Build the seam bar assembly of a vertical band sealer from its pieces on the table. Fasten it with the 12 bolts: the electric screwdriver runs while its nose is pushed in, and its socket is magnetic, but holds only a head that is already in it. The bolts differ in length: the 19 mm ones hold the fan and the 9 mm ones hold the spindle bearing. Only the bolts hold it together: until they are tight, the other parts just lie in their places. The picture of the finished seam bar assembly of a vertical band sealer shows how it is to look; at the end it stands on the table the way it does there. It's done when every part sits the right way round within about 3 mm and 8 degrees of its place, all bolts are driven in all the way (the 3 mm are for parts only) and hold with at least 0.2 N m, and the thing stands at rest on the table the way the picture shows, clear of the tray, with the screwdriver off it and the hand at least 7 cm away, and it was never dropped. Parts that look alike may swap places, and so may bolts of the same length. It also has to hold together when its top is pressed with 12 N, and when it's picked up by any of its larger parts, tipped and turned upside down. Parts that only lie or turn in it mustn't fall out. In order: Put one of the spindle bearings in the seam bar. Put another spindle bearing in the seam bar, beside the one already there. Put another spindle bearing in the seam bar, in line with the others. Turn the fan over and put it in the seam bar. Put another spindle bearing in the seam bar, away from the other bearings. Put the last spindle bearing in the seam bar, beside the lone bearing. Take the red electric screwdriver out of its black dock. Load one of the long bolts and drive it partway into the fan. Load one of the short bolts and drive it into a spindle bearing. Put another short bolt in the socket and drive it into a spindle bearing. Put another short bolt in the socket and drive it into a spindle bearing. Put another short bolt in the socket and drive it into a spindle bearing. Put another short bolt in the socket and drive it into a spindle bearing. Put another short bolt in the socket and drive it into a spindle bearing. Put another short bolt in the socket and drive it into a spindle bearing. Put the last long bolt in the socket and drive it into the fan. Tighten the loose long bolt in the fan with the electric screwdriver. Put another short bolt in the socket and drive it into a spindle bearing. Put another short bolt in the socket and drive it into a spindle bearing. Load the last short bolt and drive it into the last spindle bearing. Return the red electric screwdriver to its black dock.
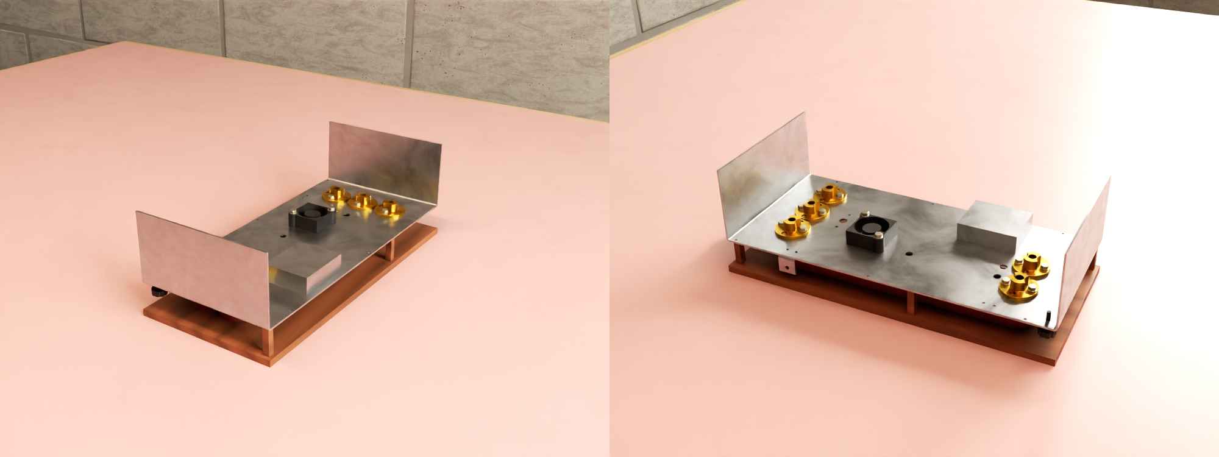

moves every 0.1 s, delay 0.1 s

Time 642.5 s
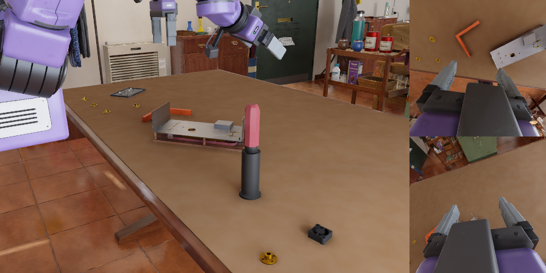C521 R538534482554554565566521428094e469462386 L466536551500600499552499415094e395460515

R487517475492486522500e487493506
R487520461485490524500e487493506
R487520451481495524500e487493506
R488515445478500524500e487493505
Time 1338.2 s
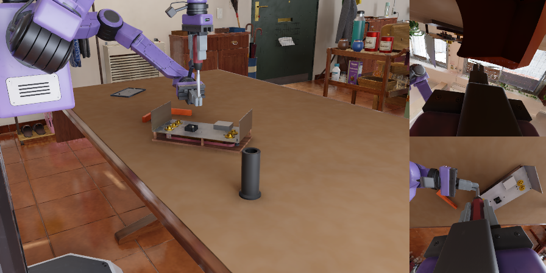C521 R494547540499600500570500429028e453468471 L494581539529514405596500529002e411524595

R500500499500476500500 L500499500
R500500499500476500500
R499500500500476500500
R499500500500476500500 L500499500500500500500
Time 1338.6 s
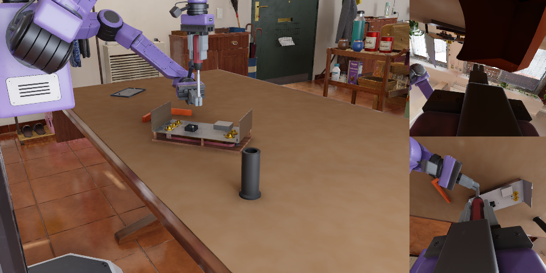C521 R494547539499600500587501451028e455469469 L494581539529513405596500529002e411524595

R499500500500476500500
R500499500500476500500
R500499499500476500500
R500499499500476500500
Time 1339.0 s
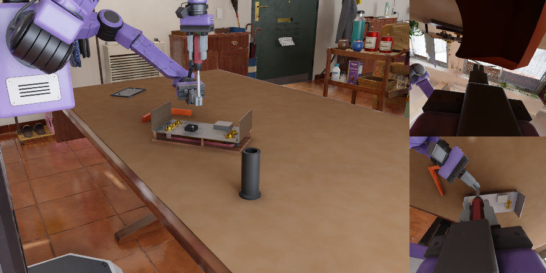C521 R494547540500600500597500476028e458469467 L494581539529513405596500529001e411524595

R499499499500476500500
R499499500499477500500
R499499500499477500500
R500499500500477500500
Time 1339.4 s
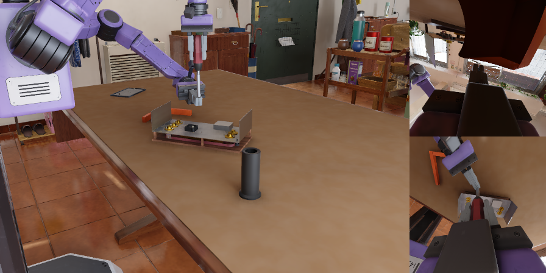C521 R494547540500600500600500503028e460471466 L494581539529513405596500529002e411524595

R499499500500478500500
R499499499500483500500
R499499499500489500500
hold
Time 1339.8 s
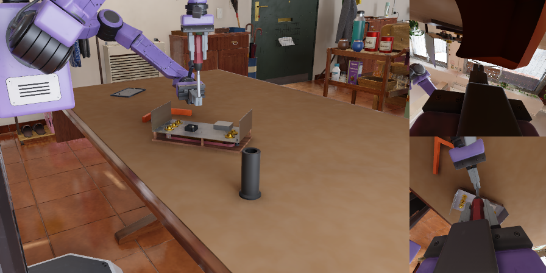C521 R494547540500600500597500526028e462471465 L494581539529513405596500529001e411524595

R500500499
hold
hold
hold
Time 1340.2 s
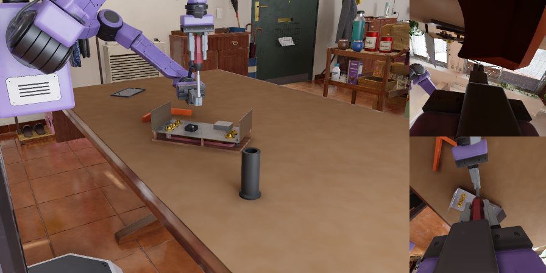C521 R494548540500600500596500529028e462471464 L494581539529513405596500529001e411524595

hold
R500499500499500500500
Re503502499
hold
hold
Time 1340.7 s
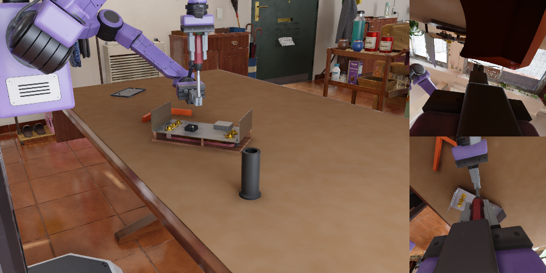C521 R494547540500600500596500529028e463472464 L494581539529513405596500529001e411524595

hold
hold
hold
hold
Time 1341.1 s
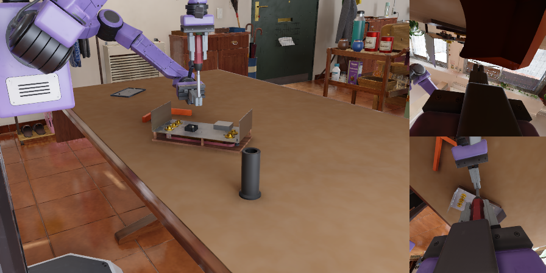C521 R494548540500600500596500529028e463472464 L494581539529513405596500529002e411524595

hold
L499500500500500500515
L499500500500500500508
hold
R499499500
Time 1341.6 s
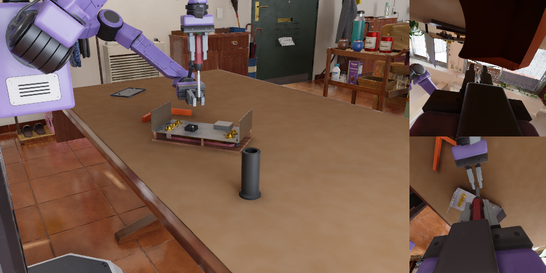C521 R494548540500600499596500529028e463472464 L494581539529513405596500529009e411524595

hold
hold
hold
hold
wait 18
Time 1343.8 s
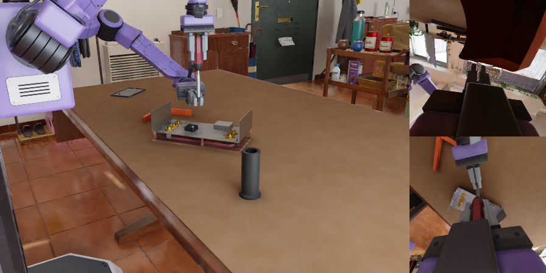C521 R494548540500600499596500529028e463472464 L494581539529513405596500529009e411524595

hold
hold
hold
hold
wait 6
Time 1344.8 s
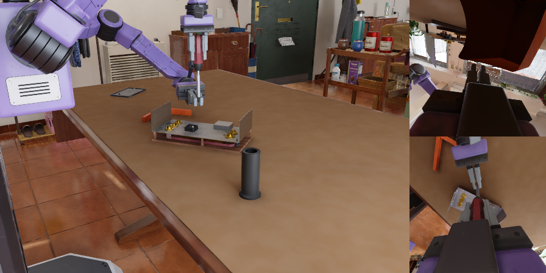C521 R494548540500600499596500529028e463472464 L494581539529513405596500529009e411524595

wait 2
L500500501
L499500503
L498500506
R500498499 L497499511
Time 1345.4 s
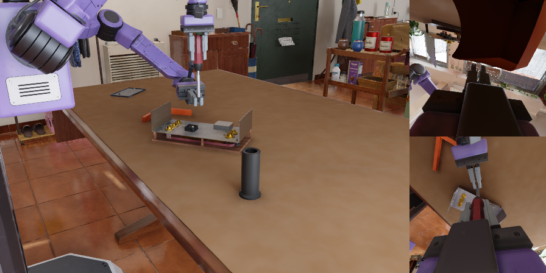C521 R494548540500600499596500529028e463472464 L494581540529513405596500529009e411524595

R500496499500501500500 L494499516501500500500
R499493498500503500500 L489500522503500501500
R498492495500507500500 L483501529506500502500
R497492490500513500500 L476503535510501503500
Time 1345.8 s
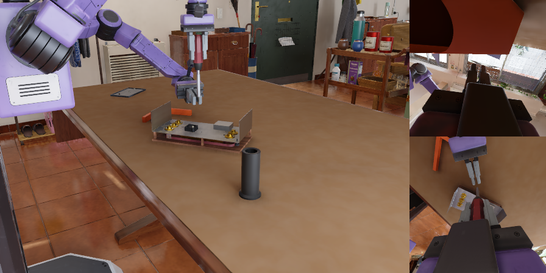C521 R494546539500600499596500527028e463471464 L491581545529515405596500529009e408522598

R496495484500521500500 L469505541514501504500
R495499479500528500500 L462505545517502505500
R494503474500534500500 L457506549519502505500
R493505472500538500500 L454506553520502506500
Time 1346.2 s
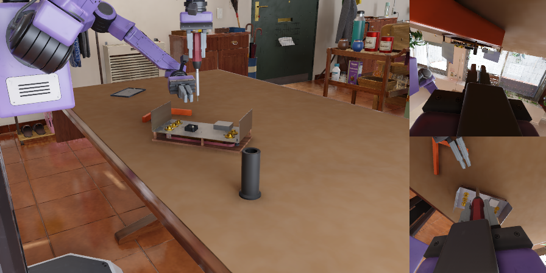C521 R493546534500600500600500503028e459467460 L481583559527531409596500528009e401512603

R493505470500540500500 L452506554521502506500
R492505470500540500500 L451505555521502506500
R492504470500540500500 L450504554522502506503
R492504470500540500500 L450503552522502506503e475462498
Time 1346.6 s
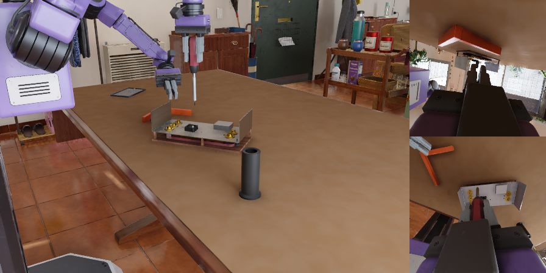C521 R491548525500600500591500460028e452461456 L466585576523552418596499527009e391500606

R492504471500540500500 L451503552522502506496
R493505471499538500500 L452503553522502506500
R493507474499534500500 L453504554522502506500
R495509479499528500500 L453504554522502506500
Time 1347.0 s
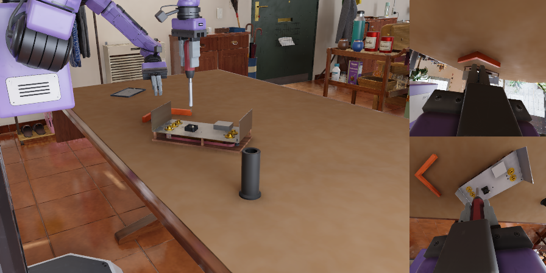C521 R488549515500600500565500424028e444456453 L451586593519572433597499526007e383489605

R496510485500520500500 L453505554521502506500
R498510491500513500500 L453504554521502506500
R499509495 L453504556522502506500
R500507497 L453505557522502506500
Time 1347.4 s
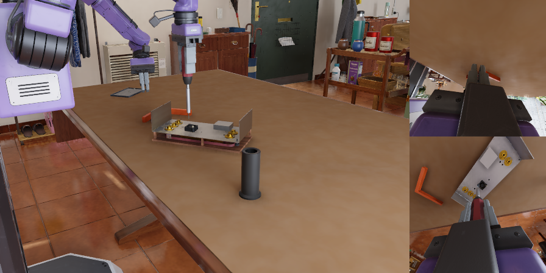C521 R487553510500600500546500411028e441456454 L435588610513586451597499524007e378482602

R500505499 L452506558522502506500
L452507558522502506500
L451508557522502505500
L452508556522501505500
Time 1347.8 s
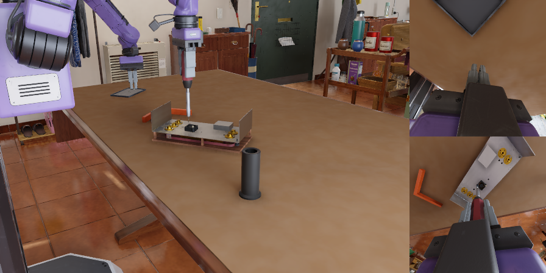C521 R487555510500600500545500411028e442456454 L420590629507596473598499522007e376478600

L456508552521501505500
L461509547519501504500e499499499
L469510537515502504500
L478511527511501503500
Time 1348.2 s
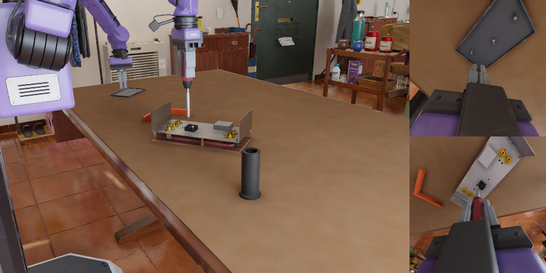C521 R487555510500600500545500411028e442456454 L406593645502600495598499521007e375477600

L487510516507501502500
L494508508
R500499499 L498505503
L500503501501500500500
